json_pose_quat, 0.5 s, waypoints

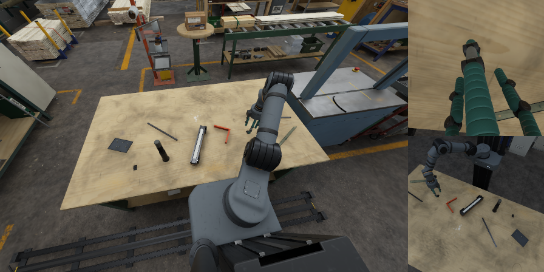R 558 -299 63, -1 0 -100, 87 -50 -1, 67. Base. Camera 10 156 867, 55 -10 -83, -18 -98 0
{"arm": {"position": [0.558, -0.299, 0.063], "rotation": [0.004, -0.866, -0.500, 0.002], "gripper": 0.067}, "base": [0.000, 0.000, 0.000]}

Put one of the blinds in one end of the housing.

{"arm": {"position": [0.557, -0.290, 0.055], "rotation": [0.005, -0.969, -0.247, 0.001], "gripper": 0.054}}
